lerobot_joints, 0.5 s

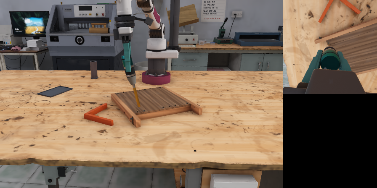R joints 13 54 41 -28 101 45, 533 -110 203, 2 6 -100, -100 0 -2, 35. Camera 1349 -32 384, -94 -4 -33, -4 100 -1
{"j1.pos": 13.2, "j2.pos": 54.0, "j3.pos": 41.5, "j4.pos": -27.7, "j5.pos": 101.2, "j6.pos": 45.2, "grip.pos": 44}

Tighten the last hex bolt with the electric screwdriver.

{"j1.pos": 5.6, "j2.pos": 54.1, "j3.pos": 41.1, "j4.pos": -40.0, "j5.pos": 100.8, "j6.pos": 54.3, "grip.pos": 32}
